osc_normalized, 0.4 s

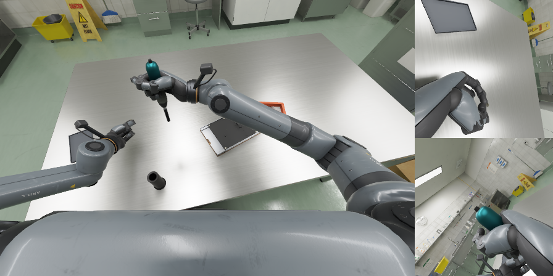R 420 185 326, -54 84 4, 84 54 -1, 0, tips 38 59 105, 24 38 69, 6 37 69, -13 33 63. L 485 294 106, 85 -50 -17, -21 -60 77, 0, tips 17 -42 107, 24 -53 108, 6 -45 65, -13 -42 58. Base. Head 0 60. Camera 117 0 610, 50 0 -87, 0 -100 0

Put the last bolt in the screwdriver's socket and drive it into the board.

[-0.044, 0.231, -0.010, -0.001, -0.014, 0.083, 1.00, 0.000, 0.000, 0.000, 0.000, 0.000, 0.000, 0.000, -0.006, -0.003, 0.000, 0.000, 0.000, -0.047, -0.139, 0.039, 0.003, -0.263, -0.135, 1.00, 0.000, 0.000, 0.000, 0.000, 0.000, 0.000, 0.000, 0.000, 0.000, 0.000, 0.000, 0.000, 0.000, 0.000, 0.000, 0.000, 0.000]
